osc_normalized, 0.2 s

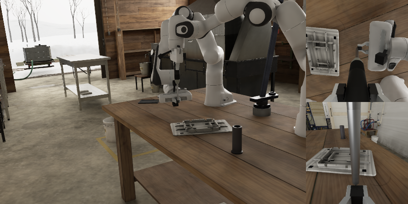R 420 -250 102, 33 94 -13, 94 -33 0, 0. L 423 -238 304, 5 0 -100, -34 -94 -1, 31. Camera 1281 1202 523, -42 -87 -24, -89 45 -6

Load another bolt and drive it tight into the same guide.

[0.000, 0.000, 0.000, 0.000, 0.000, 0.000, 1.00, 0.000, 0.000, 0.000, 0.000, 0.000, 0.000, 0.99]
